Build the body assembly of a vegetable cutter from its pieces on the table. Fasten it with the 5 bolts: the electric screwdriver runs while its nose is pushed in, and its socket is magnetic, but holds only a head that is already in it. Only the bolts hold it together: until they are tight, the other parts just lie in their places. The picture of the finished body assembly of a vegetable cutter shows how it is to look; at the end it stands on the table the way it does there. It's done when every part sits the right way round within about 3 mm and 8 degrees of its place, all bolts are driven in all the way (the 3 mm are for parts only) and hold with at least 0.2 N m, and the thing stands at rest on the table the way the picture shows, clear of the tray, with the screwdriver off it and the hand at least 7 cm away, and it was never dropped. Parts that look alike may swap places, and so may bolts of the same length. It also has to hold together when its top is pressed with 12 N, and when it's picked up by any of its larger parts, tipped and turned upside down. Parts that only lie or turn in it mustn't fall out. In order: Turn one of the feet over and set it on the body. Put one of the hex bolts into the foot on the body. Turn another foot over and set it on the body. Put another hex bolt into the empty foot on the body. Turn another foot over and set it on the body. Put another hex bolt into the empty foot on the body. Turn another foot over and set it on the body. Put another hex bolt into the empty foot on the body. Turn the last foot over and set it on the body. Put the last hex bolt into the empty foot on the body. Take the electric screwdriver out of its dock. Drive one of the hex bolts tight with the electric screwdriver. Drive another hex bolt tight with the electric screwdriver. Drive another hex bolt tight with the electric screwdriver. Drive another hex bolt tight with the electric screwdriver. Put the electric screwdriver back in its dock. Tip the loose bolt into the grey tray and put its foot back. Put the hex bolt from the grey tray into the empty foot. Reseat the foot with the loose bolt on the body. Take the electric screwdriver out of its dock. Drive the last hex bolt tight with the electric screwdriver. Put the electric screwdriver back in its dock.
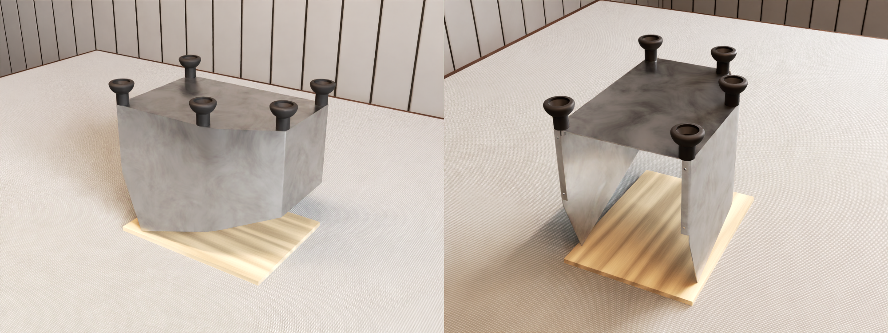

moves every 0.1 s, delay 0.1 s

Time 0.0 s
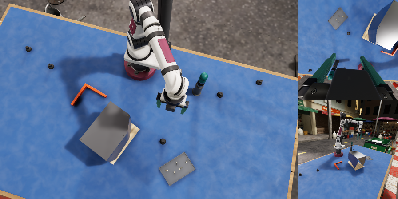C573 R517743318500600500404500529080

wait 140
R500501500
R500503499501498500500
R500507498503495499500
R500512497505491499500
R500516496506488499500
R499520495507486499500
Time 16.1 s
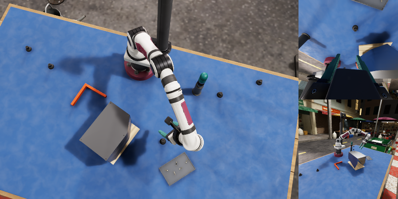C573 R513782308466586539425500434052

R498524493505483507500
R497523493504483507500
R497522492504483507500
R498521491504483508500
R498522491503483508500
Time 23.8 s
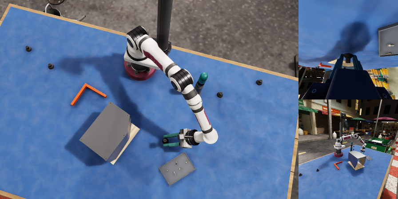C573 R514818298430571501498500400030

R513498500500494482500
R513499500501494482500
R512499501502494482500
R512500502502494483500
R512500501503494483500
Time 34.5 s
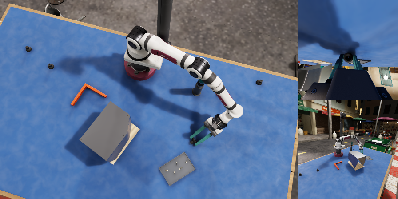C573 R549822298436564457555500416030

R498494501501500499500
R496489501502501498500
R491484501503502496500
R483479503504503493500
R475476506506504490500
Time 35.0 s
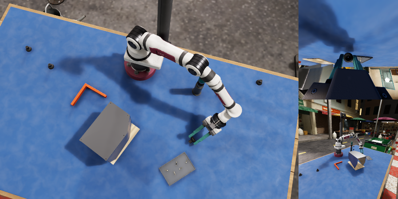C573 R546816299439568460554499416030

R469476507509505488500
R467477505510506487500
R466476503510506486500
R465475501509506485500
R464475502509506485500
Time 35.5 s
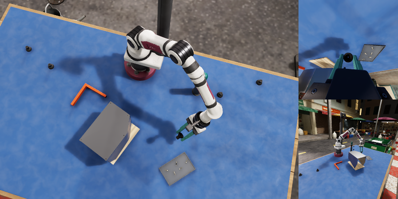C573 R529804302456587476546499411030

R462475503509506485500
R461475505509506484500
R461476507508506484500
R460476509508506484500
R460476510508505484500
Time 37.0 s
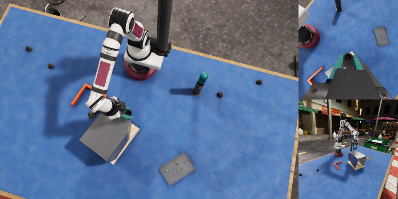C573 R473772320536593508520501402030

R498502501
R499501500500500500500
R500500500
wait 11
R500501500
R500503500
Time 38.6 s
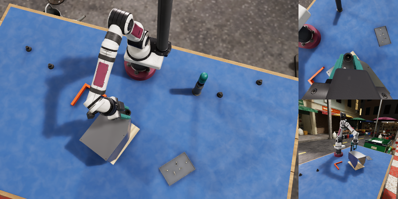C573 R473773321536593509520502402030

R499505499
R499507499
R499507499
R499506500
R500504500
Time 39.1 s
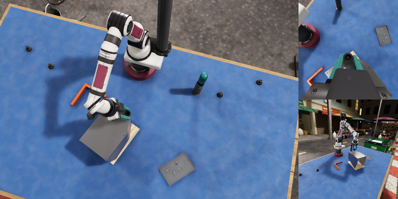C573 R472775320536593510520502402030

R500503500500500500514
R500502500500500500513
hold
hold
hold
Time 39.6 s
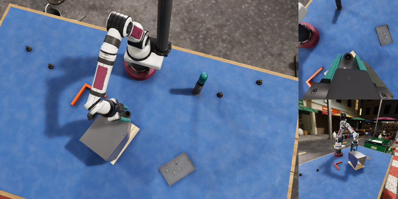C573 R472777320536593509520502402043

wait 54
R500499500
R500497500
R501494499
R502490497500499500500
R505486493500499501500
R512485486499498502500
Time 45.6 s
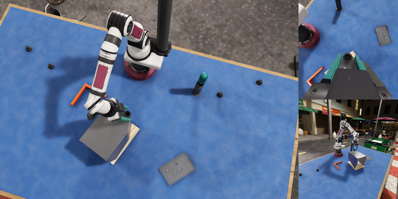C573 R473774320536593510521502402043

R518488480499496503500
R524498474499495504500
R527508471498494504480
R529518471497494504500
R530524473497494505500
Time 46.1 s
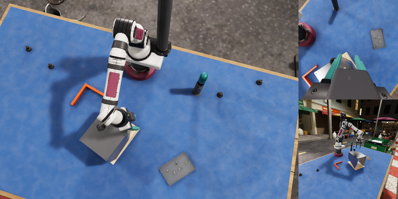C573 R483771308529595511528503404043

R531528474497494505500
R531530474496494504500
R531531475496494504500
R531531476496494505500
R530532477496494505500
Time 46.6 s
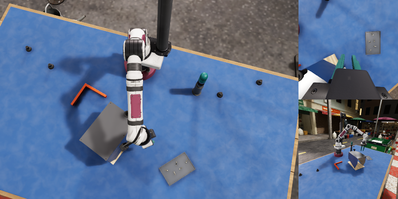C573 R499786294518598510539502408023

R530532476496494504500
R530531474495494504500
R530531472495494504500
R530530472495494504500
R529530473495494504500
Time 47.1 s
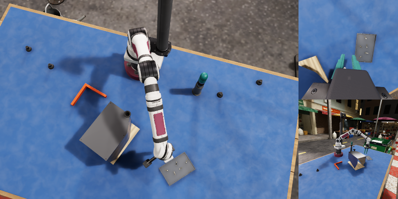C573 R515802280508599507550502413023

R527529473495494504500
R525528475496495503500
R519524480496496502500
R512520486497497501500
R506513492
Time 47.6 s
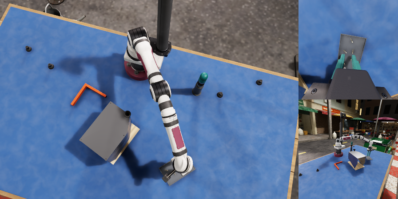C573 R528816267500600501558501419023

R503508496
R501504498499500500500
hold
hold
hold
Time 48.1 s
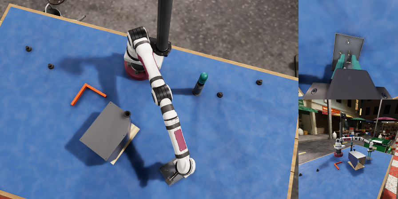C573 R530820265499600500559500419023

R500500500
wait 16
R500500500500500500492
R500502500500503500500
R500505499500506500500
R500506499500506500500
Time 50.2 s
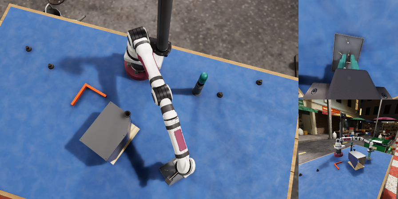C573 R530821265499600500557500418015

R500505499500505500500
R500506500500504500500
R500506500
R500505500
R500504500
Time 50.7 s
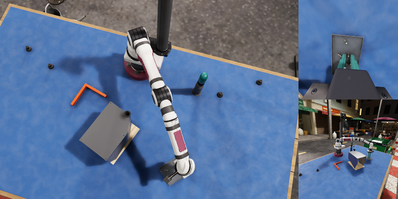C573 R530824265499600500551500414015

hold
R500500500
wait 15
R500500500500500500496
hold
R500500500500500500497
R500500500500500500497
hold
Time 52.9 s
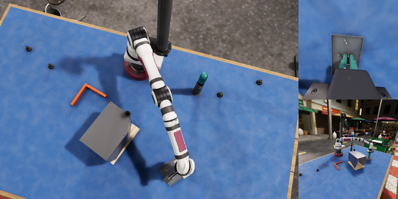C573 R530824265499600500551500414008

R500500500500500500497
hold
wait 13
R500499500
R500496500
R498491501499500501500
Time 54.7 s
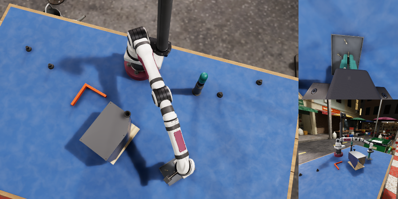C573 R530824265499600500551500414006

R496486503499501502500
R491482507497501505500
R485480511495502508500
R479477515494503511500
R475475518493503514500
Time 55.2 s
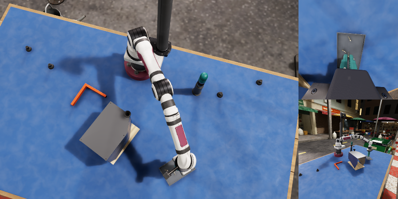C573 R526816268493600495549499413006

R474473519493503516500
R474472520493503516500
R473473520493504517500
R471474520492504517500
R470474521493504517500
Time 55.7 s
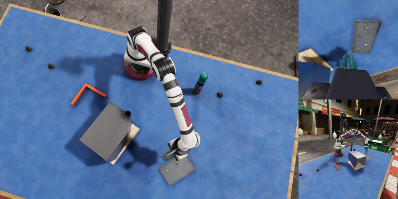C573 R513802278466592482544499410006

R469474521493504517500
R470474520493504518500
R472474517493504518500
R472473516494504517500
R471472518494505517500
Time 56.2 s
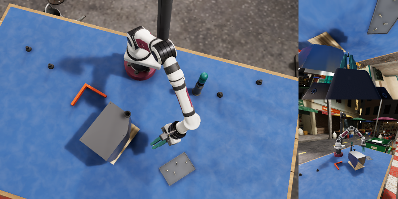C573 R498788289440575473539499408006

R471472520494505518500
R470471521494504518500
R471473522494504518500
R473475523494504517500
R477480521495504515500
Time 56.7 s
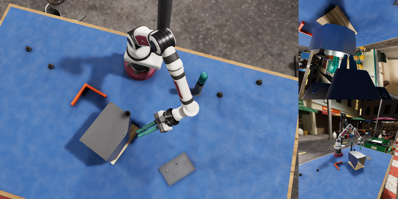C573 R483773300419550471533499406006

R482486517497504512500
R488492512498503509500
R493497507
R497500503499501502500
R498500501500501501500
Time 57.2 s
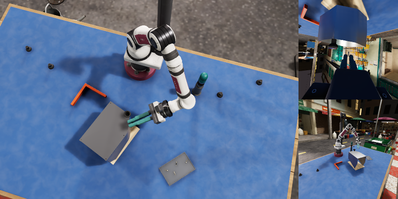C573 R475767308410533472529499404006

hold
R500500500
hold
hold
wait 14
R499500502
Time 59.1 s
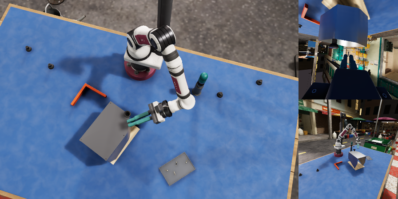C573 R474767308409532473528500404006

R498500506
R497500512
R495501517
R493502519499500501500
R494503519
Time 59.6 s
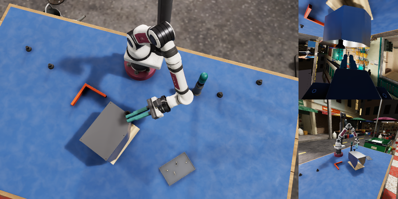C573 R473767314409532472529499404006

R495505515
R497508509
R499508505
R500506502
R500503500
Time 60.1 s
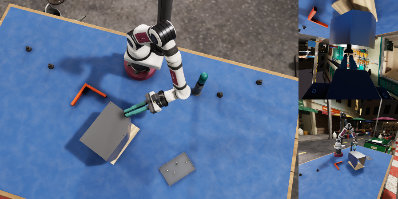C573 R471770320409531472529499404006

hold
hold
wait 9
R499500500500500499500
R499500500500500498500
hold
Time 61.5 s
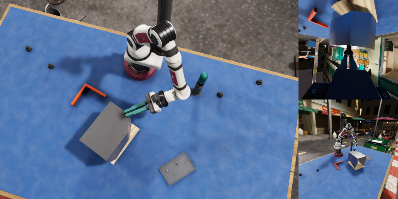C573 R471771320409532473529499404006

hold
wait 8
R500500500500500500514
hold
hold
hold
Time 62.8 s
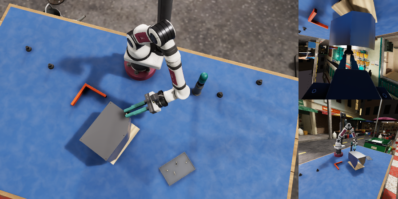C573 R471771320410533473529499404019

hold
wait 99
R500499500
R500496500
R501492499501501499500
R504489498501502498500
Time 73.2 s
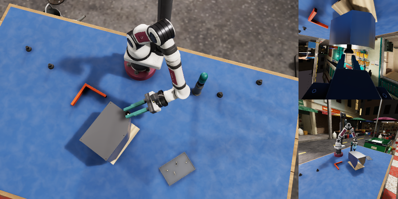C573 R471769320410533473528499404020

R509490498501505496500
R515493496501508493500
R521499495502510491500
R525505495502512490500
R529510495501514489500
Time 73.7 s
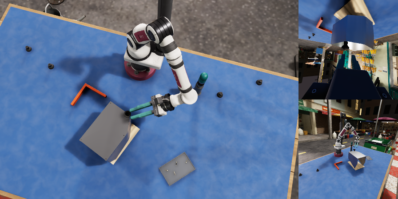C573 R478766318412545486515499401020

R532513495501515488500
R534515497500515488500
R536516498499515488500
R538517499499516489532
R539517501499516489500
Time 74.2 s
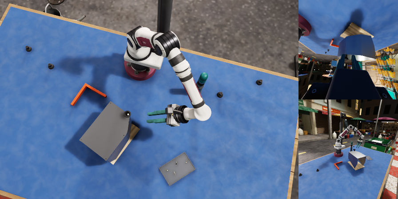C573 R496773316422562509487498401020

R541516504498517490500
R543515506497517491500
R544516509497517492500
R544517511497518492500
R544517513497519493500
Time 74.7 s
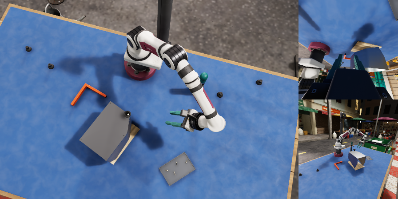C573 R519782319439574528457499410045

R545517515497519495500
R544516517498519496500
R542516518499520497500
R540516520500520499500
R539515522500520500500
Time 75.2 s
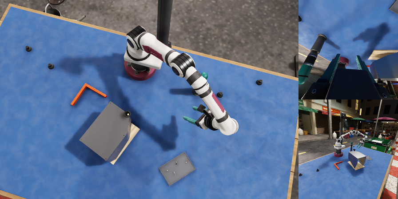C573 R543790327457579543428499430052

R538515523501520500500
R535515523502520500500
R533515523504520501500
R531516523505520501500
R529516522505520501500
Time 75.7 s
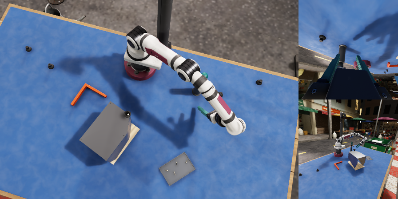C573 R562798339473576559409499460052

R528516522505519501500
R526515521506519501500
R525514521507519501500
R523513520508519500500
R522513520508519500500
